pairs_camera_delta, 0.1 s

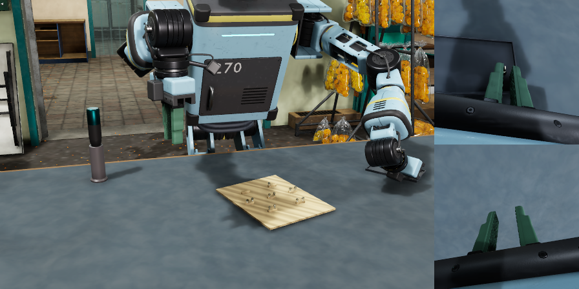R -87 -18 901, 0 95 31, 50 27 -83, 26. L 558 81 1291, 66 29 69, 65 25 -72, 11. Base. Camera 513, 0 -95 -32

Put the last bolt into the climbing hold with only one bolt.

R: rotation rx=+0.0 ry=-0.1 rz=+0.0 | L: position x=+0 y=+2 z=+1 | base forward=+0 left=+0 turn_left=+0.0
